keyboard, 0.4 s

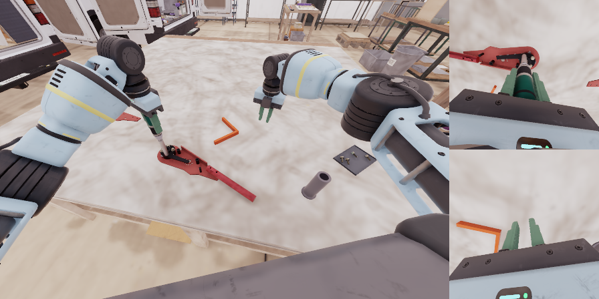R 171 400 527, 0 100 0, 88 0 -47, 22. L -231 324 380, 0 100 0, -79 0 61, 30. Base. Head -10 49. Camera 494, 0 76 66, 100 0 0

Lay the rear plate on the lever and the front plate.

L> r18 s1 x30
